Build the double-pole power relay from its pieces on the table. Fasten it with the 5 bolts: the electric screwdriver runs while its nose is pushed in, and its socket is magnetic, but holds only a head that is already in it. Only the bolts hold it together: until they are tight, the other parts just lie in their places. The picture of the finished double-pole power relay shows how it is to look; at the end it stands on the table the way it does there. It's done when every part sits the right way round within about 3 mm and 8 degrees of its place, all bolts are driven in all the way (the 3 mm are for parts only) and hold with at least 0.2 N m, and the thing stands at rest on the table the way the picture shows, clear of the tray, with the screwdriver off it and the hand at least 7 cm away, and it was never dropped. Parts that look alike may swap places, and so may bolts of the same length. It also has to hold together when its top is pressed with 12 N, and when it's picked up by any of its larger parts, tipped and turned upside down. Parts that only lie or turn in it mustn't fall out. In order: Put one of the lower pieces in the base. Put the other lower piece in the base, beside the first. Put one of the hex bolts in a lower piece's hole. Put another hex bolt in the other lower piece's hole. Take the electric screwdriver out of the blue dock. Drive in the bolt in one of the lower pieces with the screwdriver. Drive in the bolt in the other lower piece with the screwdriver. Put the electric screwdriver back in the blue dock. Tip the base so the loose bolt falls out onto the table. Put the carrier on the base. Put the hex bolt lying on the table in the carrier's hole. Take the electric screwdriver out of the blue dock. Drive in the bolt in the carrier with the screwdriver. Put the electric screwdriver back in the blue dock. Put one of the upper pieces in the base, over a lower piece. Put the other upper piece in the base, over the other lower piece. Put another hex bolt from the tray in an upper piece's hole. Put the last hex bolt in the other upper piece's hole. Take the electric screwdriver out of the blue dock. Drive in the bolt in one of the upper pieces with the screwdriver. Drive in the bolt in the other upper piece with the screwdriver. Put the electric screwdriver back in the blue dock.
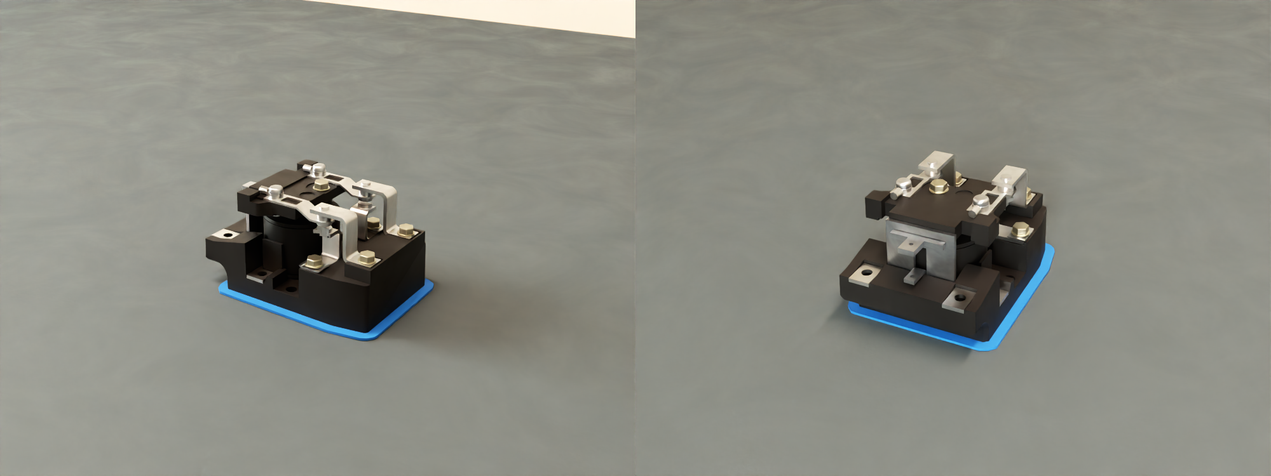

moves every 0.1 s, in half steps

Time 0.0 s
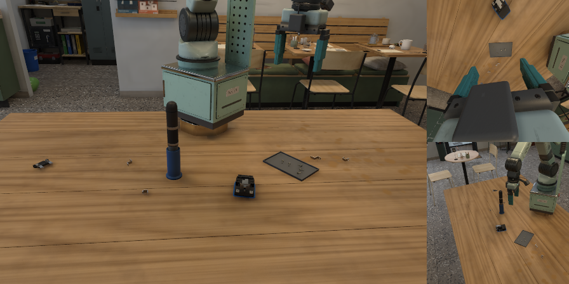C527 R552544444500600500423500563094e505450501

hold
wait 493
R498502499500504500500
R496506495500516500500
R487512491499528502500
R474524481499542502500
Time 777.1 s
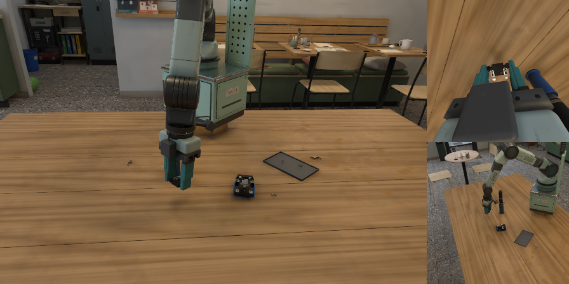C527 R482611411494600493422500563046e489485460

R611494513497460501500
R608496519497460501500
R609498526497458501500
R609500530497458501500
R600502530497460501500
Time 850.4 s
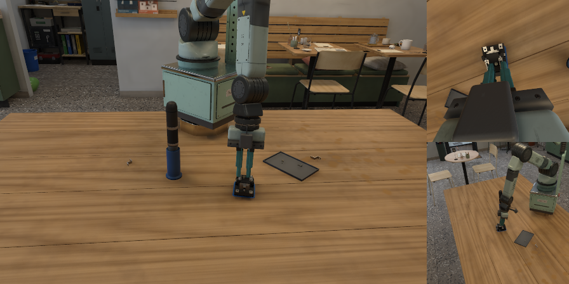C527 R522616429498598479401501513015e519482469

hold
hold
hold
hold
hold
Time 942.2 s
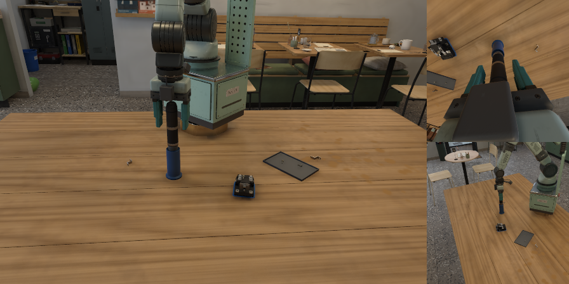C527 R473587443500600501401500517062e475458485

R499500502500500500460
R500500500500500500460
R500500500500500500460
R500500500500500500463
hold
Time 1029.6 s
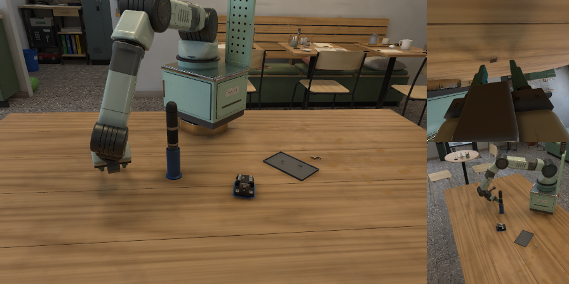C527 R427621447476570567406500465051e458514454

R500508500
R500508500
R499508502
R499504502500500500492
R500502500
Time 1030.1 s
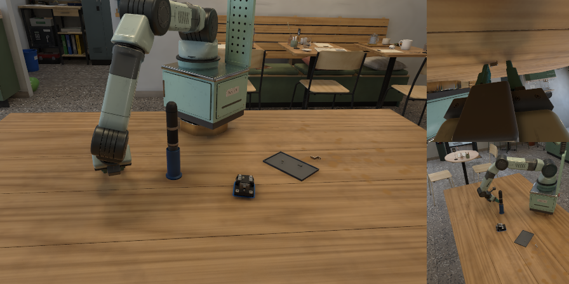C527 R427623447476570567406500465035e458516453

R500502500500500500492
R500502500
R500502500500500500492
hold
R500502500500500500492
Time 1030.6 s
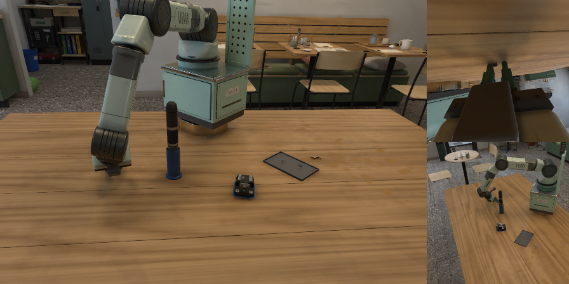C527 R427624447476570567406500465019e458516453

R500504500
R500504500
R500500500
hold
hold
R500500500500500500503
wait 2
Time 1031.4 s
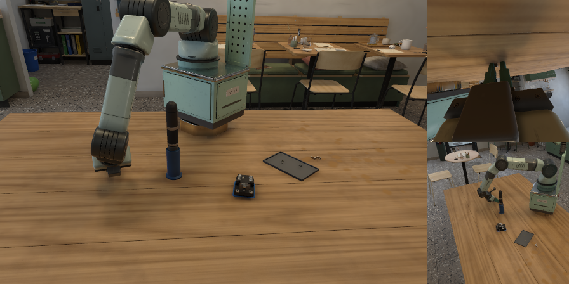C527 R427624447475570567406500465014e458517453

R500500500500500500496
hold
R500502500
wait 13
R500502500500500500496
hold
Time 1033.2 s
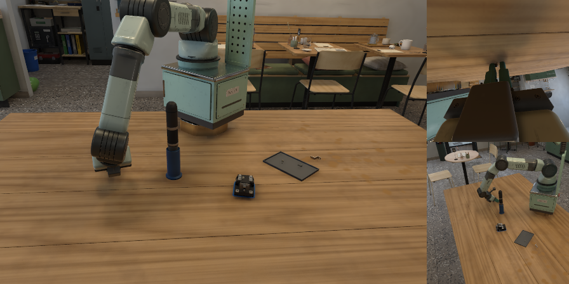C527 R427624447475570567406500465010e458517453

hold
hold
R502502501500500500497
hold
hold
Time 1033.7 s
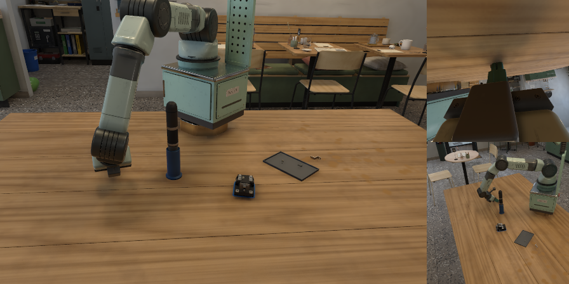C527 R427624447475570567406500465001e458517453

hold
hold
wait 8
R503490499499500497500
R507472495496502498500
R513456484490516497500
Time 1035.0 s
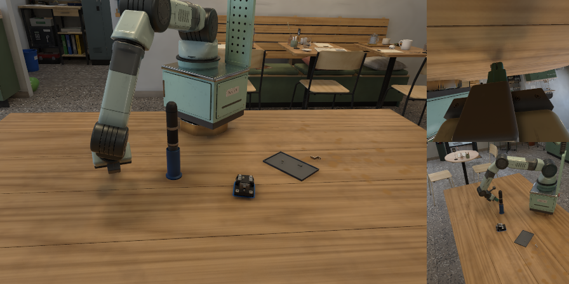C527 R428620446477572566406500467001e458514454

R520450472478532495500
R520454456469546494500
R520462438463554496500
R518470421462556499500
R517476411461556504500
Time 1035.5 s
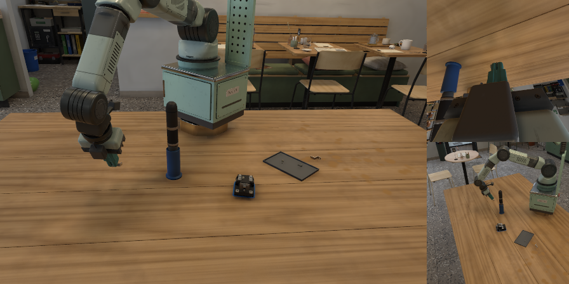C527 R434610431504590544401499511001e452502460

R522480402459558507500
R526484398460558510500
R537488404465556515500
R547492419466556520500
R560496437467556523500
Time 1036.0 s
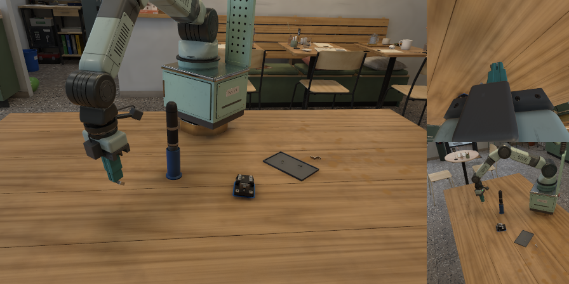C527 R444607406505600508421499561001e457495460

R566498459469556527500
R573502483474556531500
R577504506477556533500
R578508525481554535500
R578510541485554535500
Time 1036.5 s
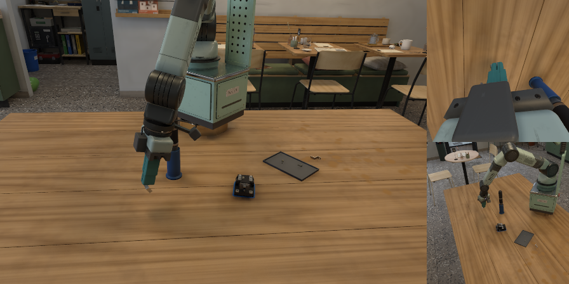C527 R462608405478597491457499590001e493488459

R577514551489556537500
R572516556492556539500
R568520551496556541500
R565526540500556541500
R560534528504552539500
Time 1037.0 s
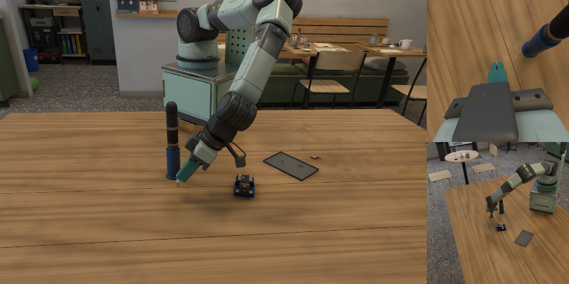C527 R482613419441581508513499599001e540508469

R549538515507546533500
R536540506505534523500
R519538503503518511500
R510530503
R502514501
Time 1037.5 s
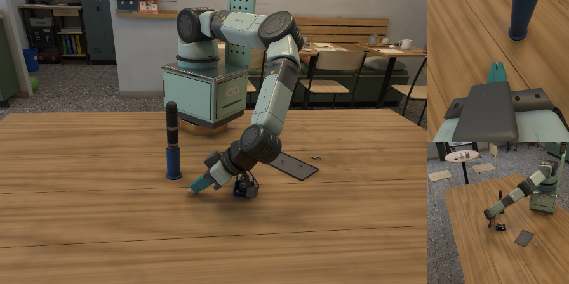C527 R489622421434571524534500594001e545530469

R500504500500500500500
hold
hold
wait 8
R501502498
hold
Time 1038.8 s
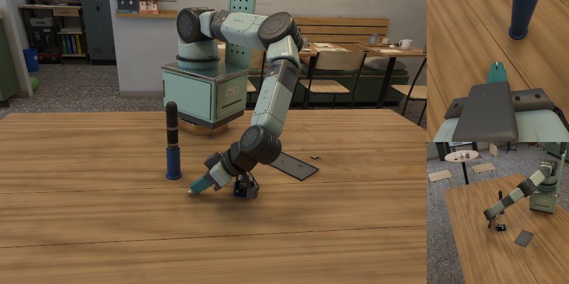C527 R489622421434571524534500594001e545530469

R500504500
hold
R500500500
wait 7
R499500502500500500514
R499500502500500500507
hold
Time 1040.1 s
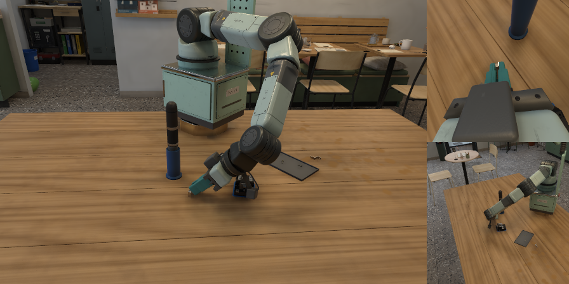C527 R489623421434571524534500594008e545530469

hold
hold
R500500500500500500509
hold
hold
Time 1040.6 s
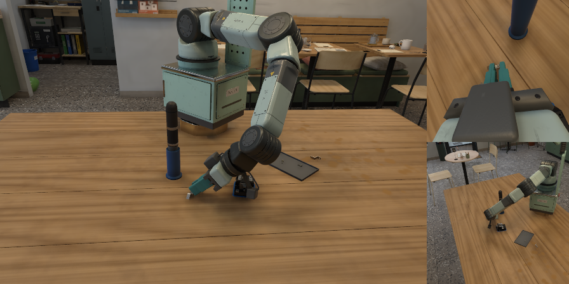C527 R489623421434571524534500594015e545530469

hold
hold
R500500500500500500508
hold
hold
hold
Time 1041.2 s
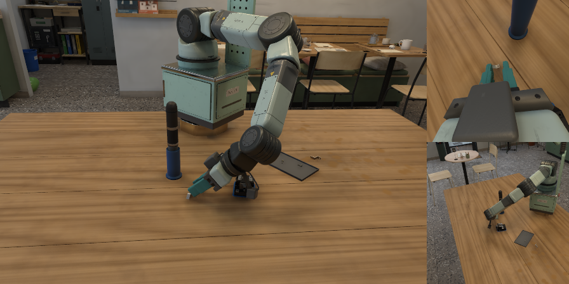C527 R489623421434571524534500594023e545530469

R500500500500500500511
hold
hold
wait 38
R500498500
R501496498
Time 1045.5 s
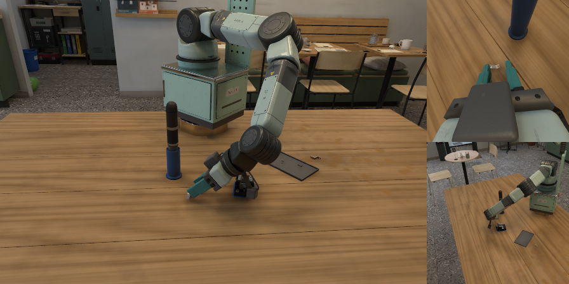C527 R489623421434571524534500594034e545530469

R501490498
R503484499
R503480499499506497500
R503480499497518496500
R500484500497534494500
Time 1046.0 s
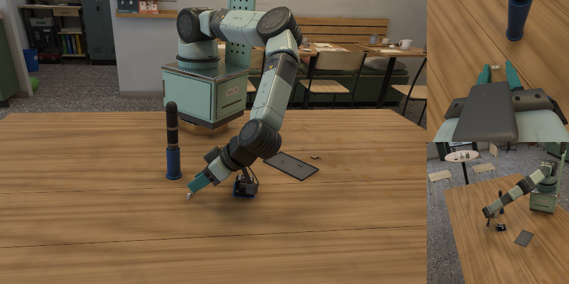C527 R489618421436572527539500592034e544527468

R500490500494548490500
R497496501493560487492
R497500501491564488500
R496500500488568489500
R496502498487568491496
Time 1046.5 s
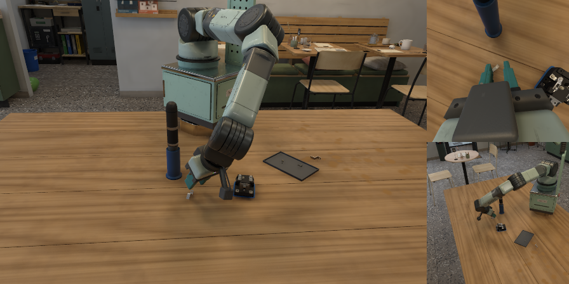C527 R489617421465580548581500559026e529525458

R496504498486566492500
R496504498485566494500
R496504500484566496500
R497506501483566498500
R497506501485562499500e481480497
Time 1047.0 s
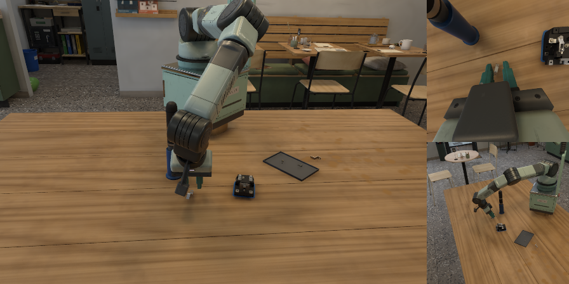C527 R488618420503589546600500495024e517520454

R496506500487556499500
R496510500490544501500
R497514501492530502500
R498512499495516502500
hold
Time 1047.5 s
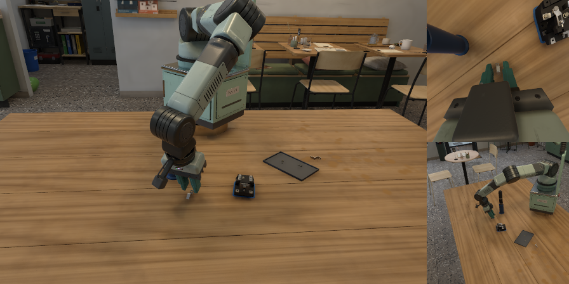C527 R487621420514592536594499466024e515517453

R500502500
hold
R499502502
R499504502
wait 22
R500500500500500500494
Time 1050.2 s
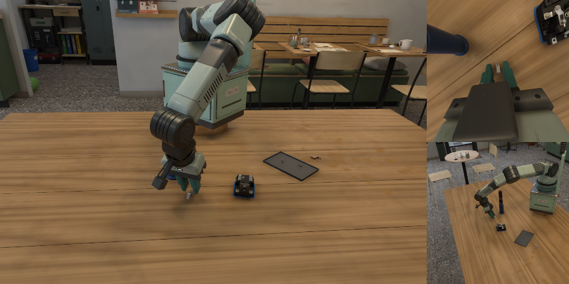C527 R487622420514592536594499466024e515518453

R500504500
R499506502
R499508502
R499508502
R499508502
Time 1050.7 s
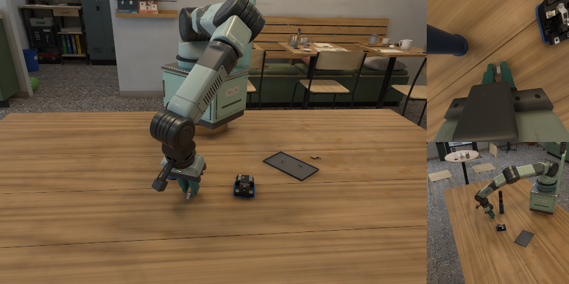C527 R487623421514592536594499466018e515519453

R499506502
R500504500
hold
R500502500
R500502500
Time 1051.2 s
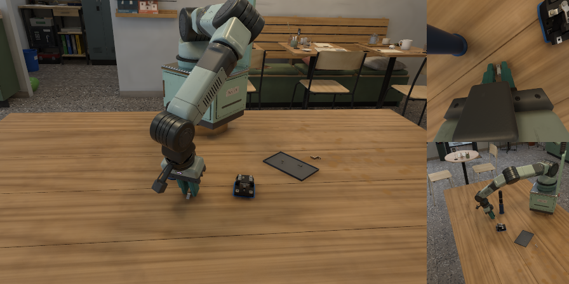C527 R487624421514592536594499466018e515519453

R500504500
hold
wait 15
R502500501500500500482
hold
hold
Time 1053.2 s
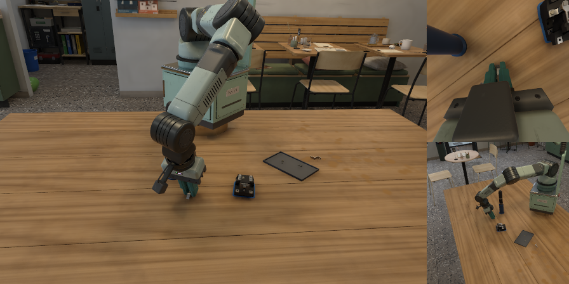C527 R487625421514592536594499466008e515520453

hold
hold
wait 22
R501488503499500502500
R502470505496498503500
R514460512483496506500
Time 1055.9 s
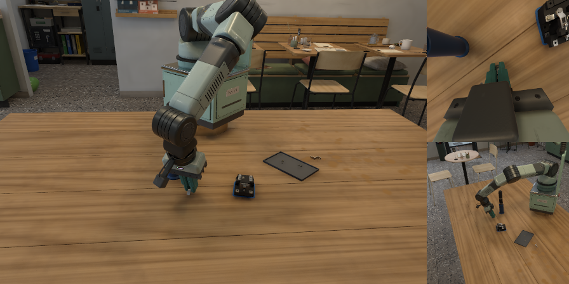C527 R487622422513593535594499466007e516517454

R531462522464490512500
R553468532450486516500e589398574
R569474536445484518500
R567482532450486516500
R554490525462490511500
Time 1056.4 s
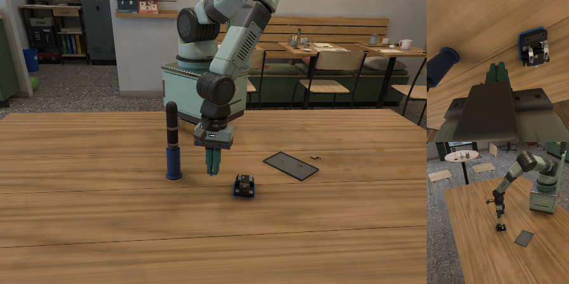C527 R501614429500600494597499477007e534492472

R546496516471492507500
R545498513474494506500
R549502518474494506500e578516554
R558508516471492507500
R558510507469490506500e636580598
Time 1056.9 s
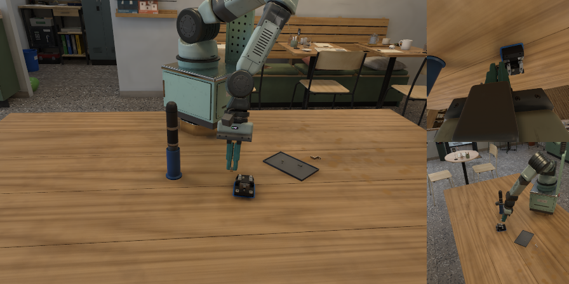C527 R516615434495594465599500485007e548491485

R544516499477494504500
R524516497488498500500
R512512500
hold
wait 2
R500502500
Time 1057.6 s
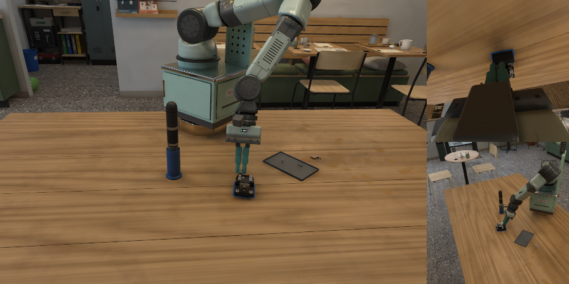C527 R521617434495591458599500487007e561501495

hold
hold
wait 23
R499500502
R499502502
R497502501
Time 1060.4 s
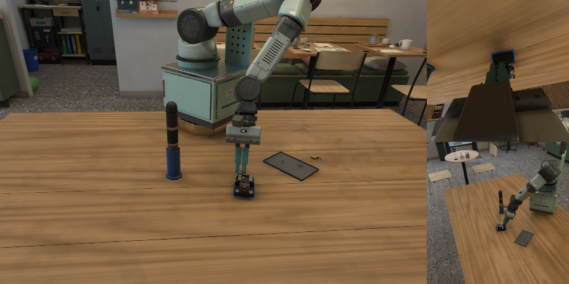C527 R521618434495591458599500487007e561502495

R499502502
hold
R499502502
hold
R498502499
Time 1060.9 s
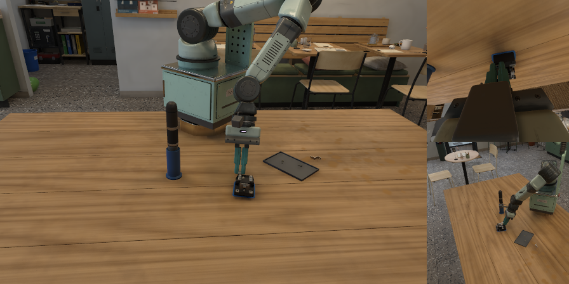C527 R520618435495591458599500487007e562502495

hold
R500504500
hold
R500502500
R500500500
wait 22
R500502500
R502502501
hold
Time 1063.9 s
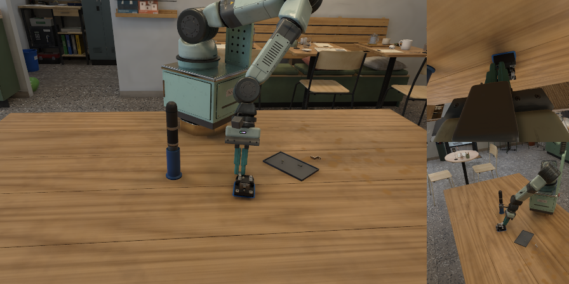C527 R520619435495591458599500487007e562503495

R503502499
hold
hold
hold
R500500500
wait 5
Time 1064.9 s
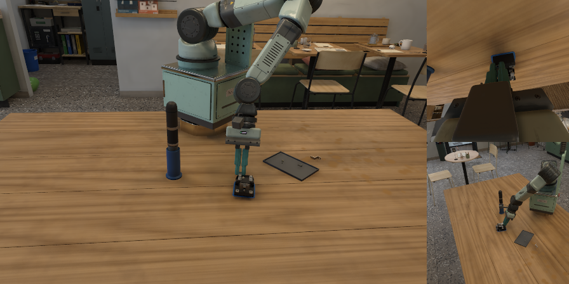C527 R521619435495591458599500487007e562503495

Re471470475
hold
hold
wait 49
R500502500500500500514
R500502500500500500506
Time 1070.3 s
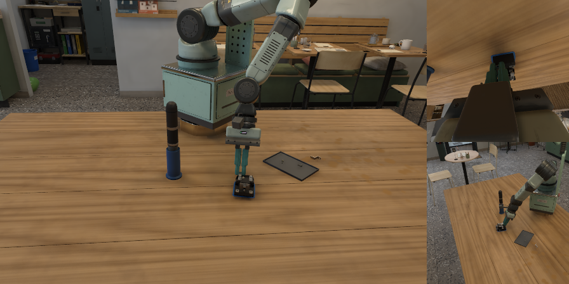C527 R521619435495591458599500487007e558500492

hold
hold
R500500500
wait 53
R500498500
R500496500
R500492500
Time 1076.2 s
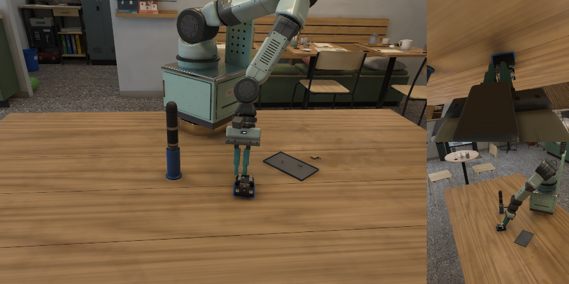C527 R521619435495591458599500487013e558499492

R501488503
R500484504
R500480504
R506476506500494500500
R512474511499482502500
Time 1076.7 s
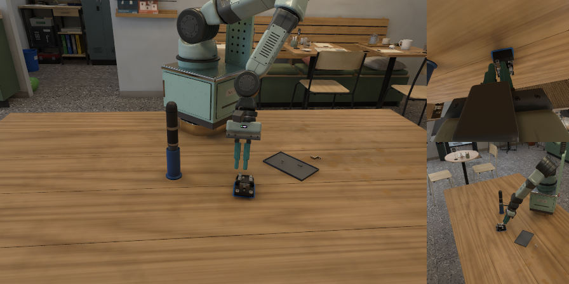C527 R521615435495591458599500488013e557494494

R521478516497466501500
R529486518496450500500
R535492519494438499500
R539494521495432497500
R541498520495430497500e516532504
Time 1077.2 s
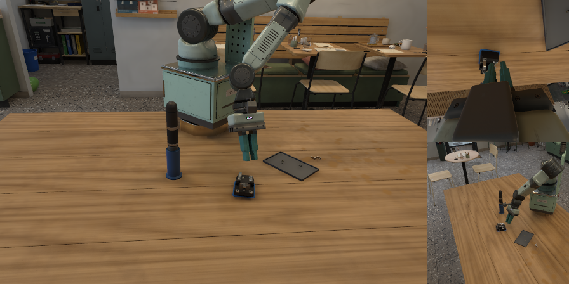C527 R529610441516589457594500535013e562497500

R543500521495430497538
R542502523496430495500
R540502522497430494500e501528482
R540502522497432494500
R541502525497430494500e500524484
